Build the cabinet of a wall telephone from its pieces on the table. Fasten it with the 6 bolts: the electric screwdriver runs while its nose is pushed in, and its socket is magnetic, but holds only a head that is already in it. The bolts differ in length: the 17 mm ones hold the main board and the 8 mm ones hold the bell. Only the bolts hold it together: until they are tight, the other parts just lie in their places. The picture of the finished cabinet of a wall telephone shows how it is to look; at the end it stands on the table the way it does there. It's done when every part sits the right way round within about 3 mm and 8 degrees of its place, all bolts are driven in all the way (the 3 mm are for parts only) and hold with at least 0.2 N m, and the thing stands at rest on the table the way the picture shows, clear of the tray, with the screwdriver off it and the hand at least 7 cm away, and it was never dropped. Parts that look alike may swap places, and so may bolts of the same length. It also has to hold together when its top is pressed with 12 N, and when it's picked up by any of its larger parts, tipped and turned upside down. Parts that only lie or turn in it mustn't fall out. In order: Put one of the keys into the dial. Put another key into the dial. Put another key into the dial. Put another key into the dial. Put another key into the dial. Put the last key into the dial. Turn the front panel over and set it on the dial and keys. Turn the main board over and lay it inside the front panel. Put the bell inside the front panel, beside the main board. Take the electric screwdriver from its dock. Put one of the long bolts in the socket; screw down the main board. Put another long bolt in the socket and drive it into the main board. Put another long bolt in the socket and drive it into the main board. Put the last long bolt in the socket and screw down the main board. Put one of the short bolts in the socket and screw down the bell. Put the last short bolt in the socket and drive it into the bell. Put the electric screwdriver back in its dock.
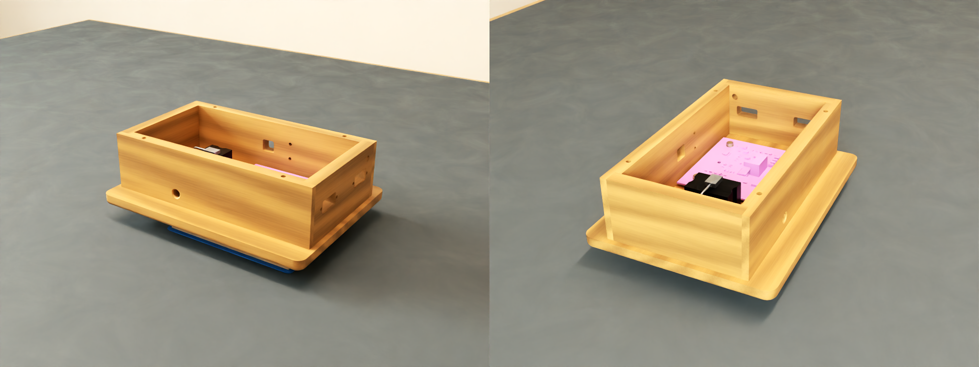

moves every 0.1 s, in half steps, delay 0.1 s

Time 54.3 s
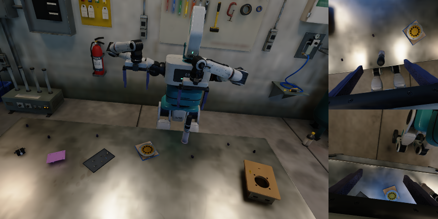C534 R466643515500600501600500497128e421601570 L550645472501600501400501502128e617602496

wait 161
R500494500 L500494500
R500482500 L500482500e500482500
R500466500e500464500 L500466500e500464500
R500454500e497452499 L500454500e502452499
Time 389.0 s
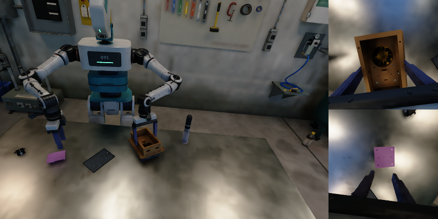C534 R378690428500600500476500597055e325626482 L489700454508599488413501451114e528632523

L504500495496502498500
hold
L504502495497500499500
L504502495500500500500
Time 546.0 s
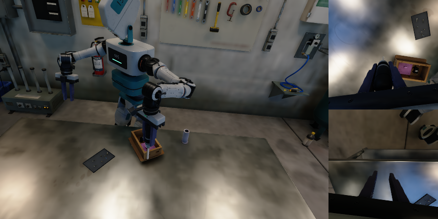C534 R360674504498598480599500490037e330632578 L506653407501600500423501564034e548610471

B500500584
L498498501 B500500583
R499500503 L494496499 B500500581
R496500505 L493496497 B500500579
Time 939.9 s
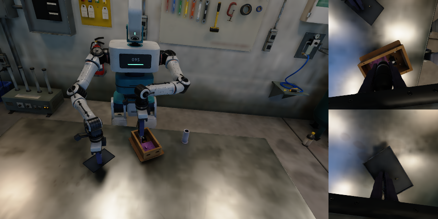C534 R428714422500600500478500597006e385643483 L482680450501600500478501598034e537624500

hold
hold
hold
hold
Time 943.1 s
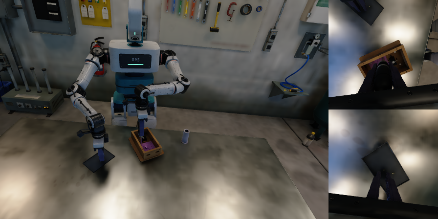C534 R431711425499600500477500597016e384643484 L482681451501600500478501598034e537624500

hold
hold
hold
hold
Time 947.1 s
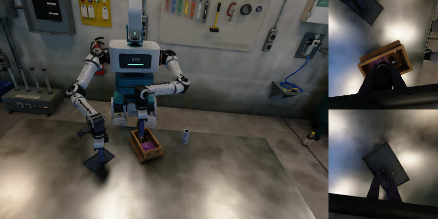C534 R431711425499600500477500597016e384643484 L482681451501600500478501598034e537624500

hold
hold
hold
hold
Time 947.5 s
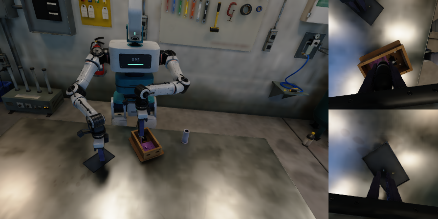C534 R431711425499600500477500597016e384643484 L482681451501600500478501598034e537624500

hold
hold
hold
hold
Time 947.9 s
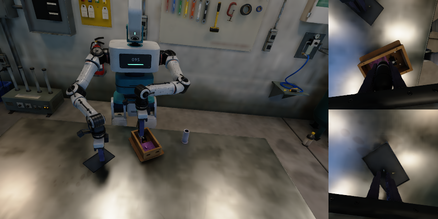C534 R431711425499600500477500597016e384643484 L482681451501600500478501598034e537624500

hold
hold
R500500500500508500494
R499500498500526500500
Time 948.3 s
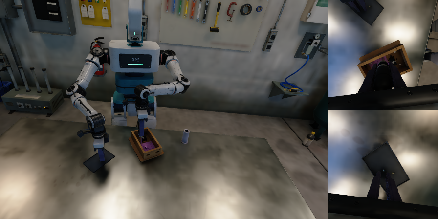C534 R431711425499600500478500598016e384643484 L482681451501600500478501598034e537624500

R497500499500542500500
R497500499500554500500
R496500498500562500500
R499500498502564499500
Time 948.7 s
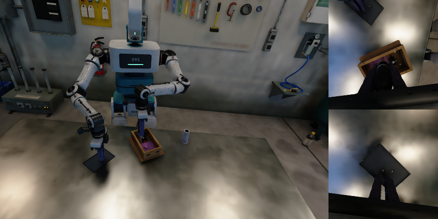C534 R430711425499600500506500600010e384644484 L482681451501600500478501598034e537624500

R497502499502562499500
R497502499500562500500e500502500
R494502499501564502500
R494500499500564500500
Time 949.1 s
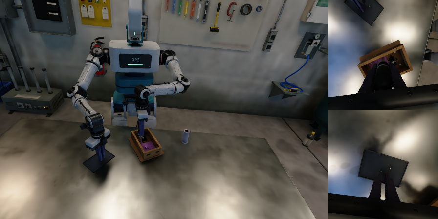C534 R430710424500600501557500582010e384645485 L482681451501600500478501598034e537624500

R496500500500562500500
R494500499500562500500
R497502499500564500500
R497504499500564500500
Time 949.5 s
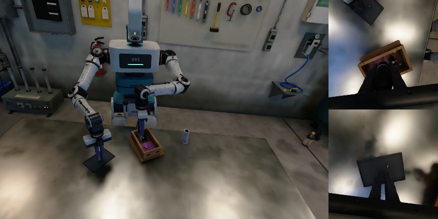C534 R428710424500600500589499546010e385648486 L482681451501600500478501598034e537624500

R499502498500562500500
R497502499500562500500
R496502500501564502500
R496500500502564499500
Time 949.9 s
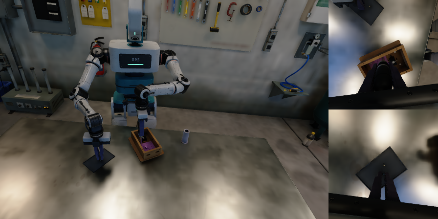C534 R428711424500600500600499506010e386649487 L482681451501600500478501598034e537624500

R497500499500562500500
R497502502500562500500
R498502501500564500500e500506504
R497500499500564500500
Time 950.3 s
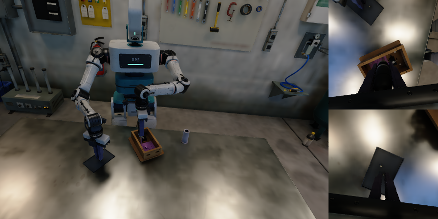C534 R427710425501600500591499459010e387652488 L482681451501600500478501598034e537624500

R496500498500562500500
R497502499500562500500
R496502498500564500500
R496500498500564500500
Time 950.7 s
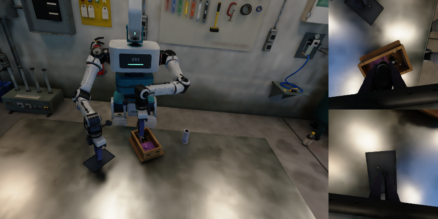C534 R426710425501600500561499421010e388653489 L482681451501600500478501598034e537624500

R497500499500562500500
R497500499500562500500
R496500498500562500500
R496502498500562500500
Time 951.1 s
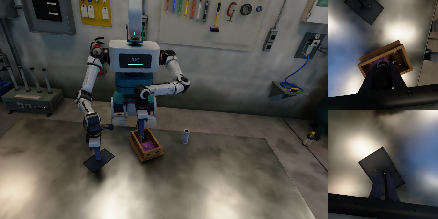C534 R425710425501600499512499401010e391656491 L482681451501600500478501598034e537624500

R497504499500556500500
R497504499500542500500
R499504498500526500500
R499504498501512502500
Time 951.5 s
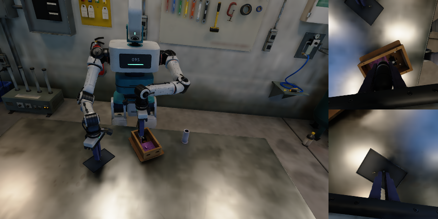C534 R424711425501600499475499403010e393657492 L482681451501600500478501598034e537624500

Re495496496
R502500499500500500500
hold
hold
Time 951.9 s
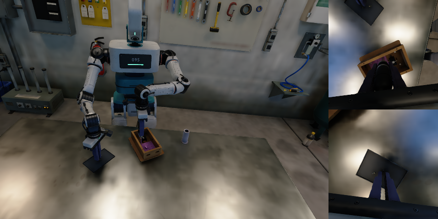C534 R424711425500600499472499404010e392657491 L482681451501600500478501598034e537624500

hold
hold
hold
hold
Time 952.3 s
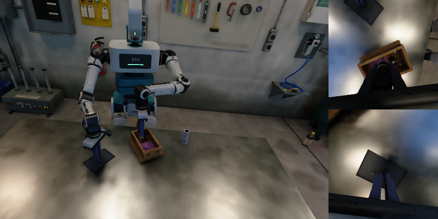C534 R424711425501600499472500404010e392657491 L482681451501600500478501598034e537624500

hold
hold
hold
hold
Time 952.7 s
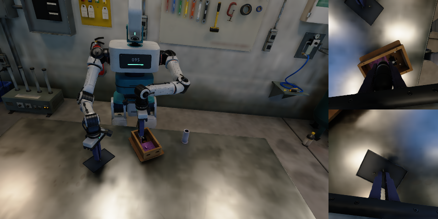C534 R424711425501600499472500404010e392657491 L482681451501600500478501598034e537624500

hold
hold
hold
hold
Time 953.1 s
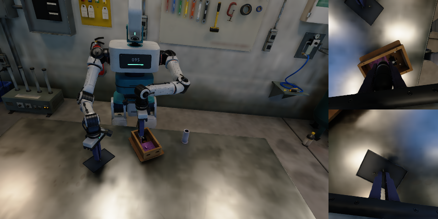C534 R424711425501600499472500404010e392657491 L482681451501600500478501598034e537624500

hold
hold
hold
hold
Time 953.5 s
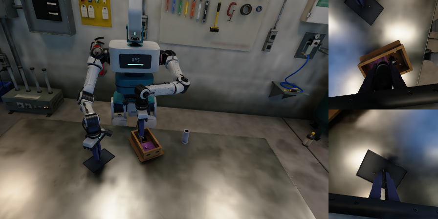C534 R424711425501600499472500404010e392657491 L482681451501600500478501598034e537624500

hold
hold
hold
hold
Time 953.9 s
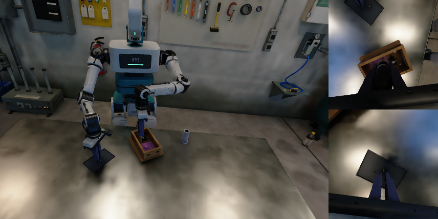C534 R424711425501600499472500404010e392657491 L482681451501600500478501598034e537624500

hold
hold
hold
hold
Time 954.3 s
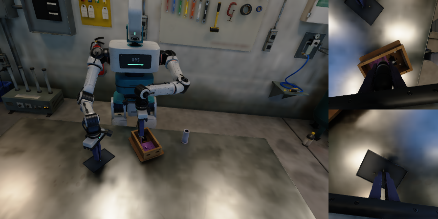C534 R424711425501600499472500404010e392657491 L482681451501600500478501598034e537624500

R499502498500500500503
R499508498500498500503
R501514497500498500503
R502514499500498500496
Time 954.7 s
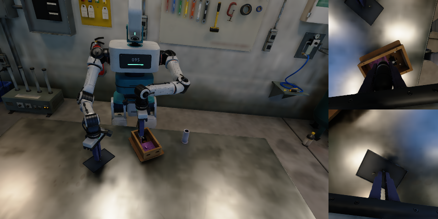C534 R424712425501600499472499404013e392657491 L482681451501600500478501598034e537624500

R500512500
R500510500
R500508500
R500506500
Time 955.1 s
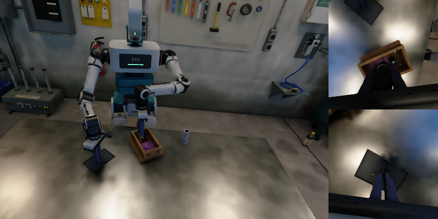C534 R424714425501600499473499404008e392658492 L482681451501600500478501598034e537624500

hold
hold
R502502499500500500492
hold
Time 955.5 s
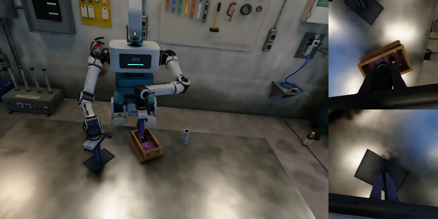C534 R424715425501600499473499404008e392658492 L482681451501600500478501598034e537624500

hold
hold
hold
hold
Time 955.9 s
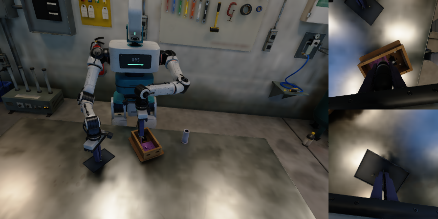C534 R425715425501600499473499404006e392658492 L482681451501600500478501598034e537624500

hold
hold
hold
hold
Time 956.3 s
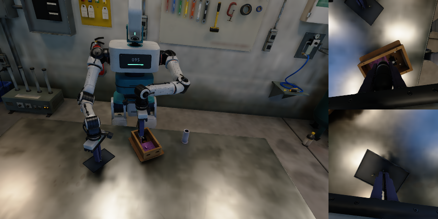C534 R425715425501600499473499404006e392658492 L482681451501600500478501598034e537624500

hold
hold
hold
R499500498500500500514
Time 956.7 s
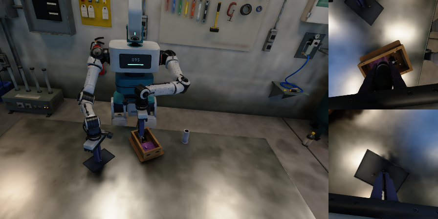C534 R425715425501600499473499404006e392658492 L482681451501600500478501598034e537624500

R499500498500500500503
R500492500
R502478499
R501478497
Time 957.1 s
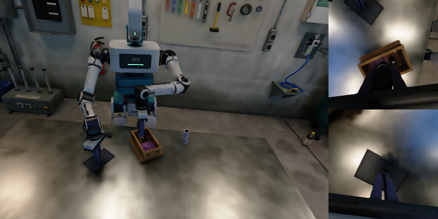C534 R424714425501600499473499404008e392658492 L482681451501600500478501598034e537624500

R499490498
R500498500
hold
hold
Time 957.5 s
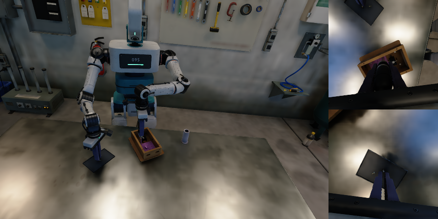C534 R424711425501600499473499404008e392657491 L482681451501600500478501598034e537624500

hold
hold
hold
hold
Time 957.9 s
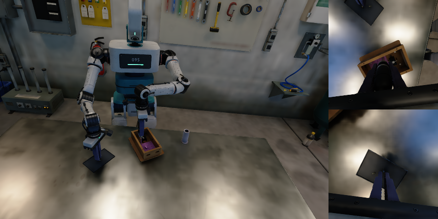C534 R425711425501600499473499404008e392657491 L482681451501600500478501598034e537624500

hold
hold
hold
hold
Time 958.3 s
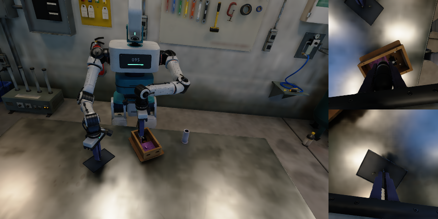C534 R425711425501600499473499404008e392657491 L482681451501600500478501598034e537624500

hold
hold
hold
hold
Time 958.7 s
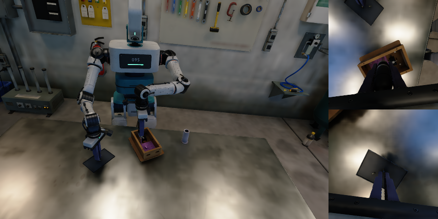C534 R425711425501600499473499404008e392657491 L482681451501600500478501598034e537624500

hold
hold
hold
hold
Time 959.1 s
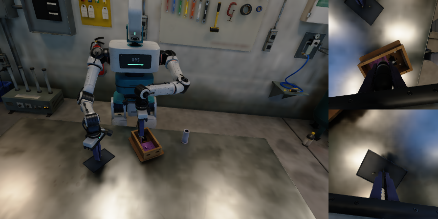C534 R425711425501600499473499404008e392657491 L482681451501600500478501598034e537624500

hold
hold
hold
hold
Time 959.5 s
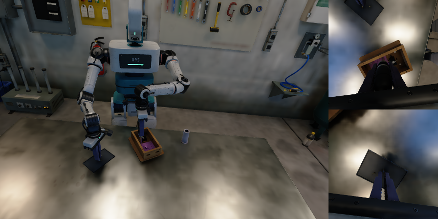C534 R425711425501600499473499404008e392657491 L482681451501600500478501598034e537624500

hold
hold
hold
hold
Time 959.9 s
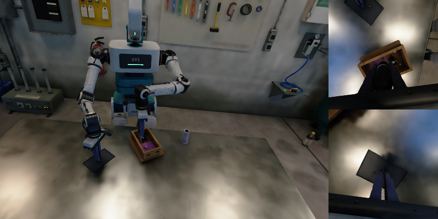C534 R425711425501600499473499404008e392657491 L482681451501600500478501598034e537624500

hold
hold
hold
hold
